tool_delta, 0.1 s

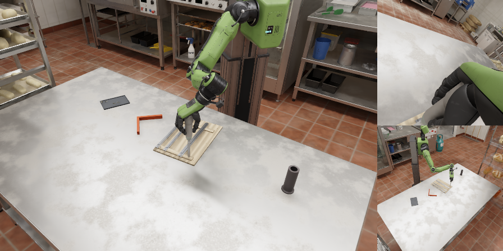R -6 684 898, -3 100 2, -98 -3 -18, 22, tips 15 20 124, 24 57 125, 6 58 125, -11 43 56. Base. Camera 845, 0 59 81, 100 0 0

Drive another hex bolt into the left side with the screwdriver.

R500499503500500500485t500515497i499494498m500493497r500499500 B500500500
